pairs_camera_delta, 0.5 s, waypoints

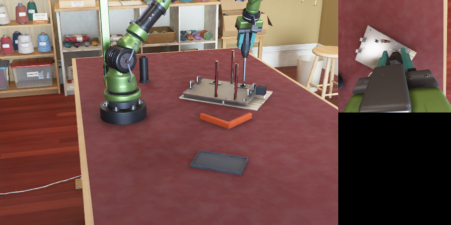R 306 -276 1807, -6 72 69, 98 -9 18, 37. Camera 617, -1 -93 -37

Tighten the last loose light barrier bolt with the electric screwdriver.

position x=+2 y=+9 z=-4 grip=-16
